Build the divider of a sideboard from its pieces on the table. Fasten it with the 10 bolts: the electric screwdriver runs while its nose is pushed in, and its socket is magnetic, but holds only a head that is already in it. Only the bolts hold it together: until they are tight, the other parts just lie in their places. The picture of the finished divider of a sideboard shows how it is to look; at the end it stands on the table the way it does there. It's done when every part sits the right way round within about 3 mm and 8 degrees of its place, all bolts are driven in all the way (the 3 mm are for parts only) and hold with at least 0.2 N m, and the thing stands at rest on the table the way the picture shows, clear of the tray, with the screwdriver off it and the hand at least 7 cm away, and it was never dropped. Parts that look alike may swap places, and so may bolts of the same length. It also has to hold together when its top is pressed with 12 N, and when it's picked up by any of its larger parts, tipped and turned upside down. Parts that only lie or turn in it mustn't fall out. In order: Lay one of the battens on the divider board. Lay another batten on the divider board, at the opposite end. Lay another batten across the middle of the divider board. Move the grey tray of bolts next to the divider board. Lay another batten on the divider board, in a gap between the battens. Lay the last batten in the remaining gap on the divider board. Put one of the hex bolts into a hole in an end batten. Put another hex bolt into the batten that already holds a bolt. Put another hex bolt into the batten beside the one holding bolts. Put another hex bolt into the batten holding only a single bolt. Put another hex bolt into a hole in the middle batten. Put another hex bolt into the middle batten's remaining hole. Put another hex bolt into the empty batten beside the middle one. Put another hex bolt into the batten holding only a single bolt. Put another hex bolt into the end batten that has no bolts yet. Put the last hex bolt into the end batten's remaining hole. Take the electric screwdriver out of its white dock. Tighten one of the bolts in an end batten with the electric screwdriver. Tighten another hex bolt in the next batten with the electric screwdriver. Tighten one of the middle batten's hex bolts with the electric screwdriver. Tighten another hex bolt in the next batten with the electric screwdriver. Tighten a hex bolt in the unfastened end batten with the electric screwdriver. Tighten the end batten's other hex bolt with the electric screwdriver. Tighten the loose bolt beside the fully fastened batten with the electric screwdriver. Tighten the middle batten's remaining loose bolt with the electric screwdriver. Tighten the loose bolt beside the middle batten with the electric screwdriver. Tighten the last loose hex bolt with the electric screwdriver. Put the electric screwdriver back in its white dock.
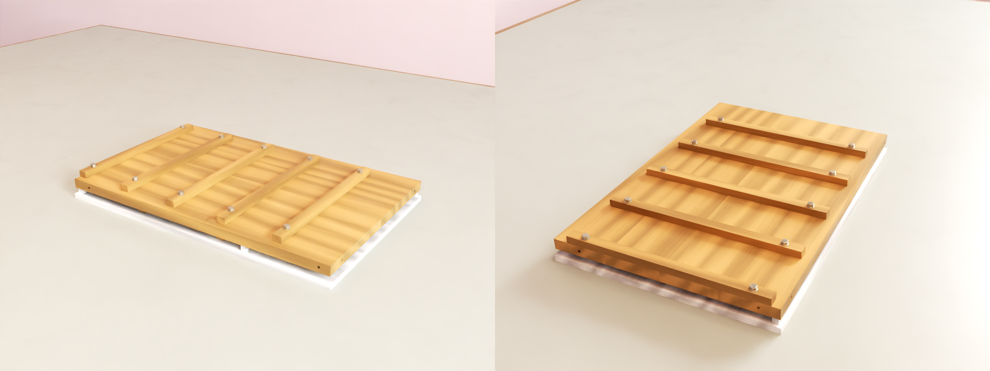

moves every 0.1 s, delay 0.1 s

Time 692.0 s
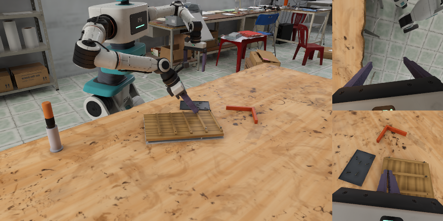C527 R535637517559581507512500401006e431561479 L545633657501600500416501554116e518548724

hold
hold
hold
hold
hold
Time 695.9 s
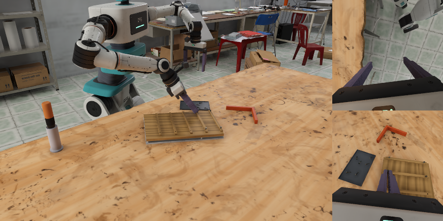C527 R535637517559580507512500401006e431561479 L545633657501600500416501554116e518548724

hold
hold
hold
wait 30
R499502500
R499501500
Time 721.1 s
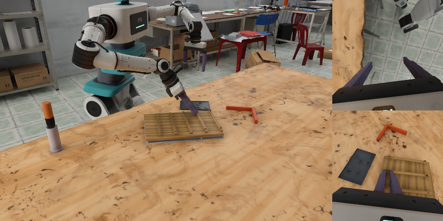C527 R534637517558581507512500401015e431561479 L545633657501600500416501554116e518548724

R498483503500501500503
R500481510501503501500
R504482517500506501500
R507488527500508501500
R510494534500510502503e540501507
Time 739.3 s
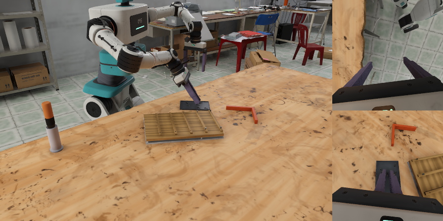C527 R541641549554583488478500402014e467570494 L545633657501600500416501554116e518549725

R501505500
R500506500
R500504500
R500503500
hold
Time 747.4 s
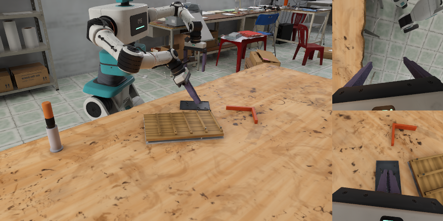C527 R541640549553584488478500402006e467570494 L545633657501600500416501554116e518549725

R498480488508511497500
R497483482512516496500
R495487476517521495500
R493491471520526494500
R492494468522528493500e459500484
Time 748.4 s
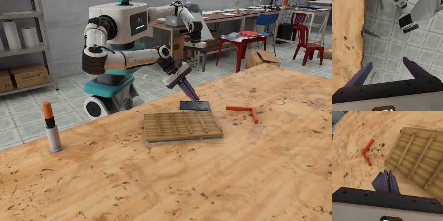C527 R535628524561579496425556464006e435567481 L545633657501600500416501554116e518548725

R492498467526527495500
R492498467526527496500
R491498467527527497500
R491499468527526497500
R491500468527526497500
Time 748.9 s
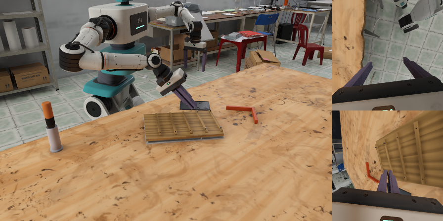C527 R531627506566575501429562535006e417563479 L545633657501600500416501554116e518548725

R492500468527525497500
R492500468528525498500
R492500468528525498500
R493502469526522498500
R493505473523519499500
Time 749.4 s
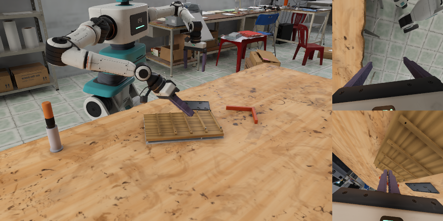C527 R527626489571570507462530588006e406558480 L545633657501600500416501554116e518548725

R495508479518515500500
R496512485513511500500
R498513492508506500500
R499513497503503500500
R500510499501501500500
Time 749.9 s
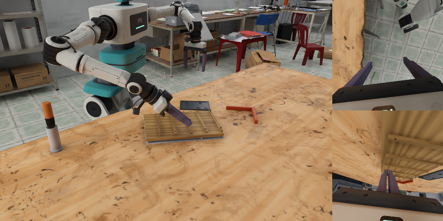C527 R524631479574567510486501599006e405558481 L545633657501600500416501554116e518548725

R500507500
R500504500500500500500
hold
hold
hold
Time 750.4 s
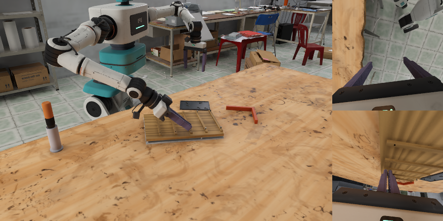C527 R524634479574567510487500599006e406559481 L545633657501600500416501554116e518548725

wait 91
R500501500
R500502500
R500503501
R500504501
R500504501
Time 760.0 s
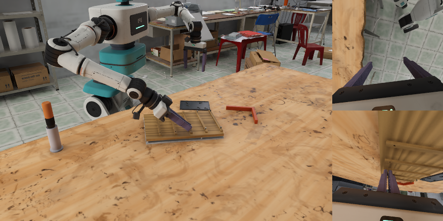C527 R524635479574567510487500599006e406560481 L545633657501600500416501554116e518548725

R500503500
R500503500
R500503500
R500502500
hold
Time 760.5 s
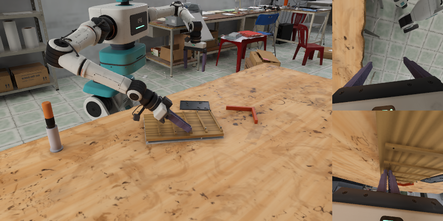C527 R524637479574567510487500599006e407560480 L545633657501600500416501554116e518548725

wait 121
R500500500500500500515
R501500500500500500505
hold
hold
hold
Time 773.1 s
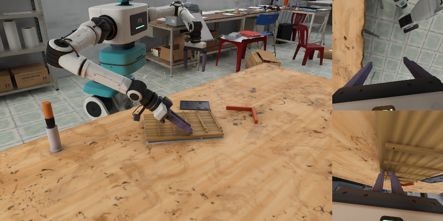C527 R525637479574567510487500599021e407560480 L545633657501600500416501554116e518548725

hold
R500501500500500500504
hold
hold
hold
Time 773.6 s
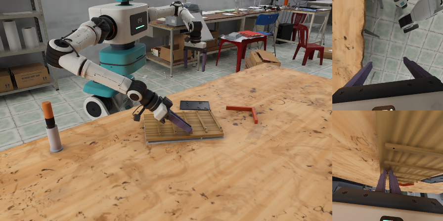C527 R525637479574567510487500599011e407560480 L545633657501600500416501554116e518548725

hold
R499499500
R498497499
R497493499
R496489500
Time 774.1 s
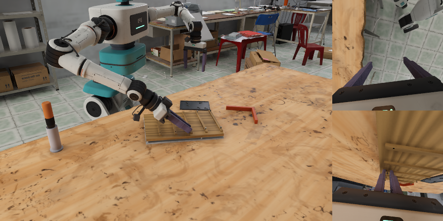C527 R524637479574567510487500599015e407560480 L545633657501600500416501554116e518548725

R496485502498497500500
R498483506494494499500
R500483512489489499500
R503486519484484498503
R507490524479478497500
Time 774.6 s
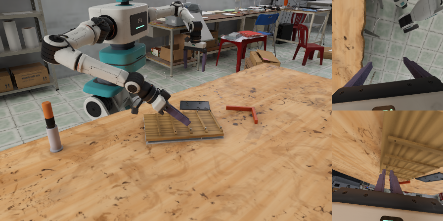C527 R523629481573567510478509597015e403557481 L545633657501600500416501554116e518548725

R509494529475474497500
R510498532473472497500
R511500533472471496495
R512500533472471496500
R512500534473471495500e517506497
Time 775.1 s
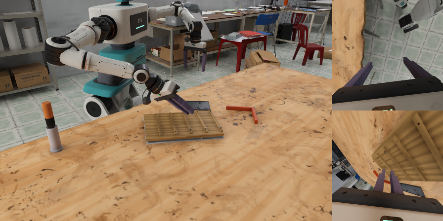C527 R527626497572568514440551562018e407559480 L545633657501600500416501554116e518548725

R512500534473471495505
R511499533473470495500
R510501533473470494500
R510502533473470493500
R510503532473471494500
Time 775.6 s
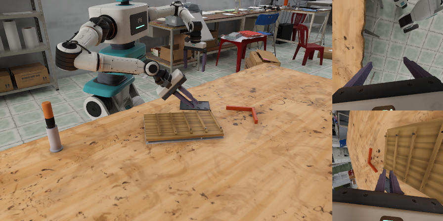C527 R533626515570569518432572490013e416563479 L545633657501600500416501554116e518548725

R510502532473471494500
R510503533474470493500e524505500
R510504533474470492500
R511504533474470492500
R510504534474470492500
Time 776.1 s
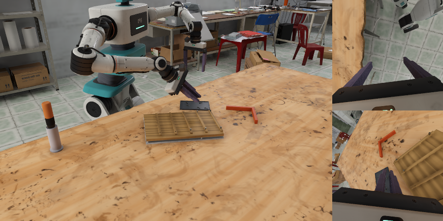C527 R538628531568570522461560430013e429568480 L545633657501600500416501554116e518549725

R510504533474470491500
R509507532475471492500e528501506
R509508527479474493500
R508509522482478494500
R505513517487484495500
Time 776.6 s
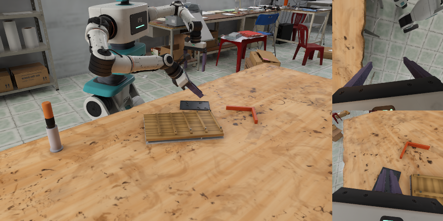C527 R544630549566570526517519403013e444569483 L545633657501600500416501554116e518548724

R503515512492489496500
R501516507496494498500
R500513503
R499509501
R499505499
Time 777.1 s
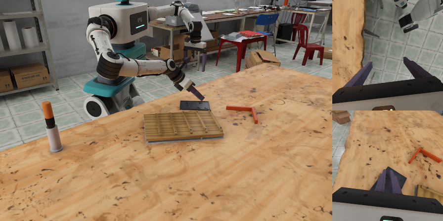C527 R546639556565570528540499408013e449573486 L545633657501600500416501554116e518548724

hold
hold
hold
hold
hold
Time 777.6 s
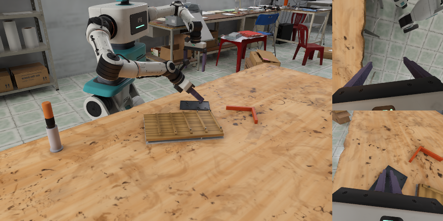C527 R545640555565570528540500408013e449574486 L545633657501600500416501554116e518548724

hold
hold
hold
hold
hold
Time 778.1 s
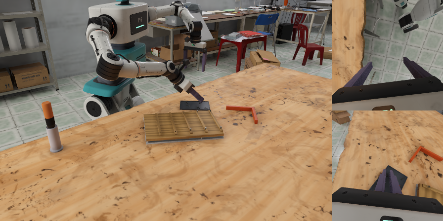C527 R545640555565570528540500408013e449574486 L545633657501600500416501554116e518548724

hold
hold
hold
hold
hold
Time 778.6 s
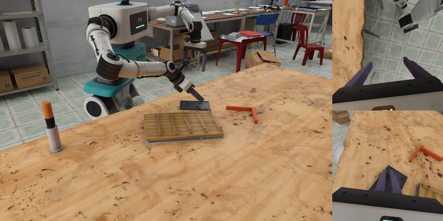C527 R545640555565570528540500408013e449574486 L545633657501600500416501554116e518548724

hold
hold
hold
hold
hold
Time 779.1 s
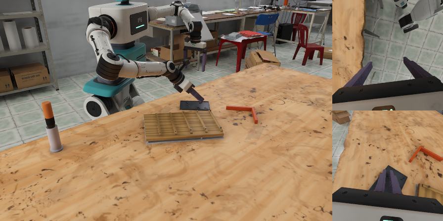C527 R545640555565570528540500408013e449574486 L545633657501600500416501554116e518548724

hold
hold
hold
hold
hold
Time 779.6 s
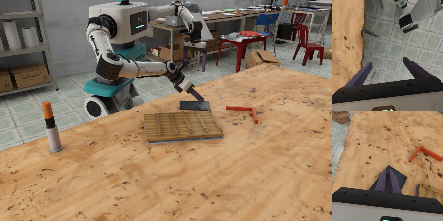C527 R545640555565570528540500408013e449574486 L545633657501600500416501554116e518548724

hold
hold
hold
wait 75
R501503500
R501505501
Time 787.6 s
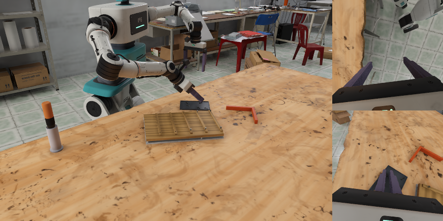C527 R545640555565570528540500408013e449574486 L545633657501600500416501554116e518548724

R500506501
R500506500500499500500
R500505499
R500503499e503498499
R500501500
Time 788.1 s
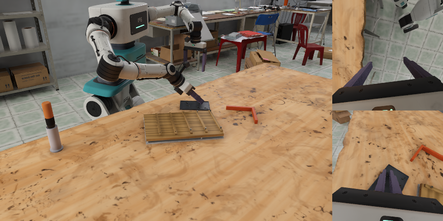C527 R546643556565570528540500409013e449575486 L545633657501600500416501554116e518548724

hold
hold
R500501500500500500487
hold
hold
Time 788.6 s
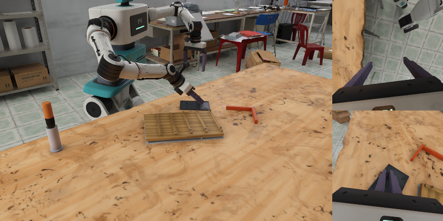C527 R546643556565570529540500409013e450575486 L545633657501600500416501554116e518549725

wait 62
R500500500
R500498500
R500493500
R500487500
R499483498500500503500
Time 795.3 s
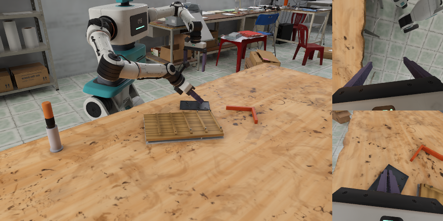C527 R545642556565570528540500408006e450574486 L545633657501600500416501554116e518549725

R497480494499501506500
R494480490498501510500
R492482485498501516500
R489486479497502522500
R485491475495503527500
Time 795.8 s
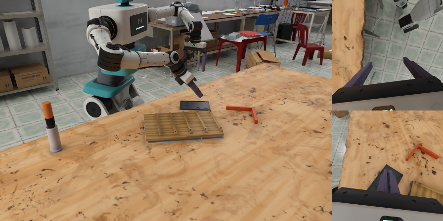C527 R543632551554580526538504408006e452564484 L545633657501600500416501554116e518549725

R482495472494504530500
R482496471493504531500
R482497471492504531500e534484519
R482498470491504531500
R481499469490504530500
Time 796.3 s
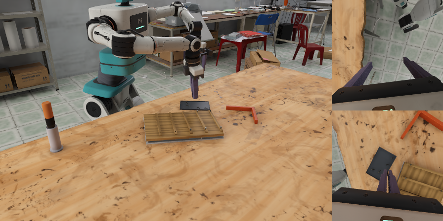C527 R534628536506599513528511405006e465554491 L545633657501600500416501554116e518548725

R481500468489504530500
R483500470489504527500
R484503474490503524500
R487507479491502519500
R491511485493501513500
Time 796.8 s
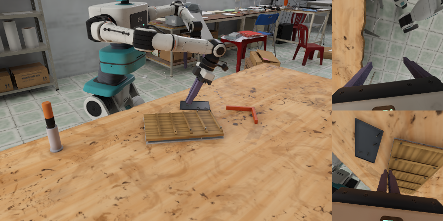C527 R524628520456590498516505401006e482554506 L545633657501600500416501554116e518547724

R495512491496500507500e512507516
R498513496498500503500 Le499502500
R500510499499500501500e504502505
R499507500 Le499504501
R501500501
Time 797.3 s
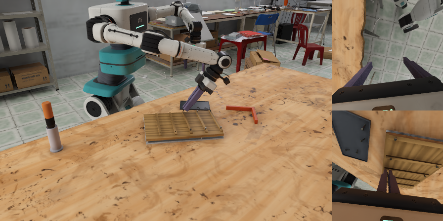C527 R521634516444582492514501401006e488558514 L545634657501600500416501554116e518549725

R500501500
hold
hold
R500500500
hold
hold
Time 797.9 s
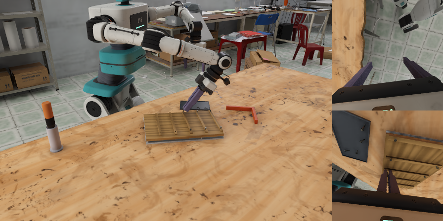C527 R522634516444582492514501401006e489557515 L545633657501600500416501554116e518548724

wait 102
R500501500
R501502500
R501502500
R501502500
R500503500
R500504499
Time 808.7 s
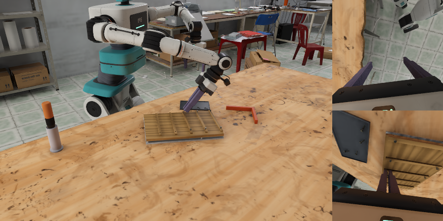C527 R522635516444582492514501401006e489558515 L545633657501600500416501554116e518548725

R500503499
R501503499
hold
R500502500
hold
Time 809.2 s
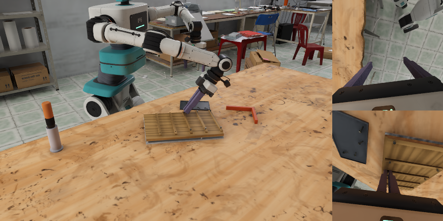C527 R522636516444582492514501401006e489559516 L545633657501600500416501554116e518548725

hold
hold
hold
hold
hold
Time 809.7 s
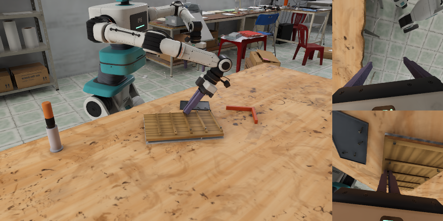C527 R522637516444582492514501401006e489559516 L545633657501600500416501554116e518548725

hold
hold
hold
hold
hold
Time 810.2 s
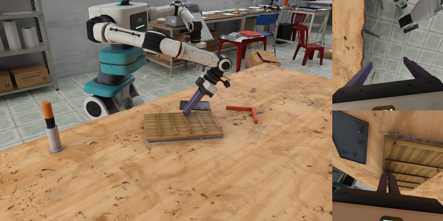C527 R522637516444582492514501401006e489559516 L545633657501600500416501554116e518548725

hold
hold
hold
hold
hold
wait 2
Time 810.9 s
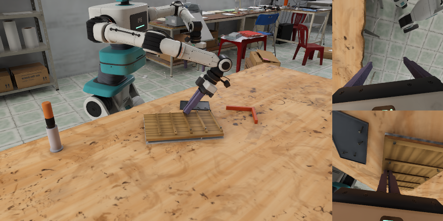C527 R522637516444582492514501401006e489559516 L545633657501600500416501554116e518548725

hold
hold
hold
hold
hold
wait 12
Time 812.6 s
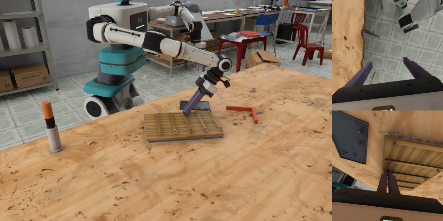C527 R522637516444582492514501401006e489559516 L545633657501600500416501554116e518548725

hold
hold
hold
hold
hold
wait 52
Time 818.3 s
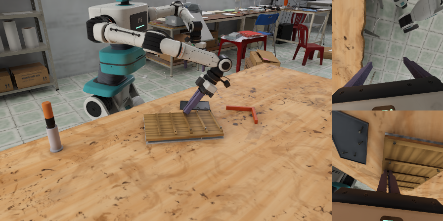C527 R522637516444582492514501401006e489559516 L545633657501600500416501554116e518548725

hold
hold
hold
hold
hold
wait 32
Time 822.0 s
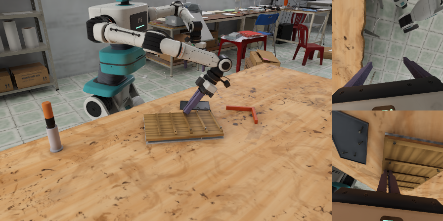C527 R522637516444582492514501401006e489559516 L545633657501600500416501554116e518548725

hold
hold
hold
hold
hold
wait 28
